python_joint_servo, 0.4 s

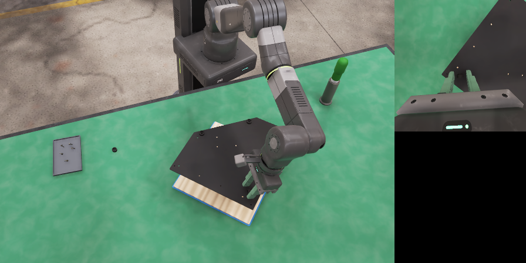R joints 18 62 36 -16 82 -88, 695 -339 152, -9 -27 -96, -95 31 0, 29. Torso joints 380. Camera 996 -699 1057, -49 31 -81, 53 85 0
arm.servo_j([0.316, 1.075, 0.633, -0.285, 1.437, -1.533])
arm.gripper.move(0.029)
torso.move(0.380)

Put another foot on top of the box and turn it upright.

arm.servo_j([0.425, 1.098, 0.497, 0.057, 1.551, -1.684])
